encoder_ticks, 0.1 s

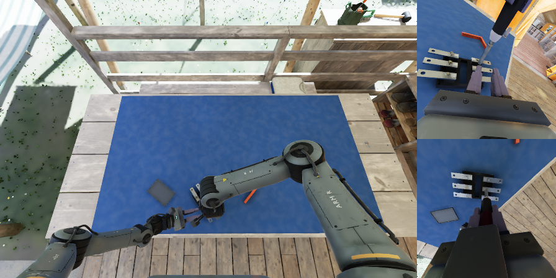R joints 61 7 -117 104 -66 -36 -135, 214 -15 239, 0 0 -100, -63 -78 0, 27. L joints 13 33 -105 64 29 35 -131, 179 63 120, 23 -92 -32, -91 -32 28, 23. Torso joints 717. Base. Head 0 68. Camera 217 0 1065, 37 0 -93, 0 -100 0
2739,2133,712,3235,1292,1643,515,27,2199,2425,848,2775,2383,2447,552,23,717,0,0,2048,2048,2822

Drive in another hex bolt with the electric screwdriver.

2740,2133,713,3237,1291,1643,516,9,2195,2388,823,2717,2435,2476,444,23,717,0,0,2048,2047,2822
